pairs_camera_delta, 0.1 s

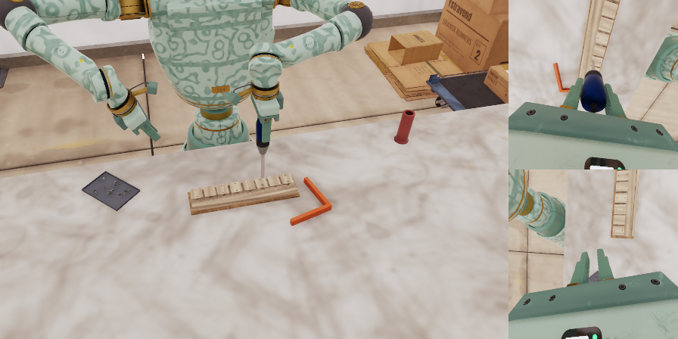R -270 -96 1176, 38 48 79, 47 63 -61, 16. L 25 -99 1159, -1 72 69, -23 -67 70, 37. Base. Camera 1711, 0 -73 -69

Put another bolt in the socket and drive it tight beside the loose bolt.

R: position x=-38 y=+32 z=+19 rotation rx=-3.5 ry=-4.6 rz=+6.0 | L: position x=+0 y=-1 z=-1 rotation rx=+0.0 ry=+0.0 rz=+0.1 grip=-10
